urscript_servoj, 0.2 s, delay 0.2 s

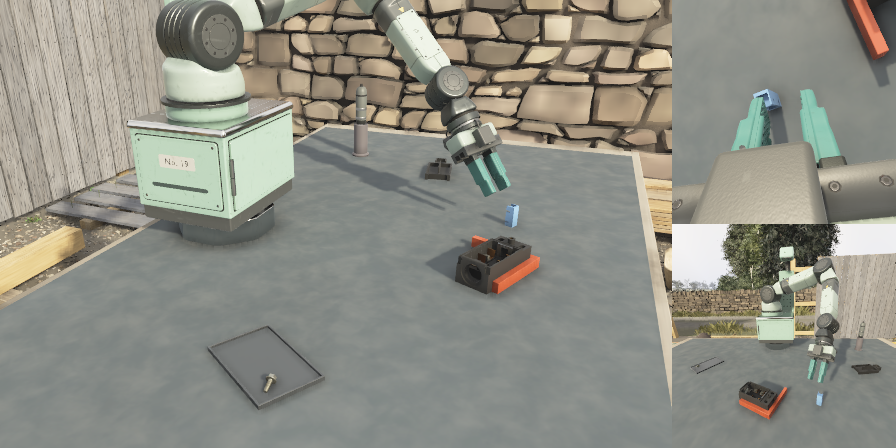R joints -69 69 -43 101 11 9 80, 504 206 84, 56 -28 -78, -57 -81 -12, 30. Camera 638 -919 476, -36 84 -40, 92 39 -1
servoj([-1.2098, 1.1970, -0.7557, 1.7673, 0.1947, 0.1529, 1.3993])
rq_move(174)

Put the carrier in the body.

servoj([-1.3227, 1.3689, -0.8351, 1.6681, 0.1643, 0.1902, 1.4023])
